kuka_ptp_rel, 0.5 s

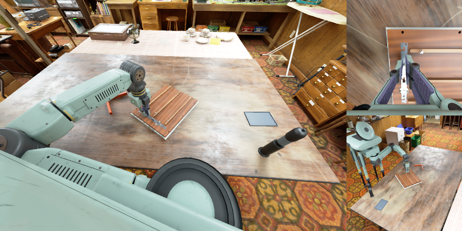R joints -102 101 89 118 80 86 -86, 544 293 799, 1 1 -100, 94 -33 0, 6. Torso joints 573. Base. Head 19 53. Camera 226 24 1294, 57 19 -80, 32 -95 0

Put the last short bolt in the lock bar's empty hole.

PTP_REL {A1 0.01, A2 0.00, A3 0.00, A4 0.07, A5 0.05, A6 -0.04, A7 -0.08}
GRIP(20.9)
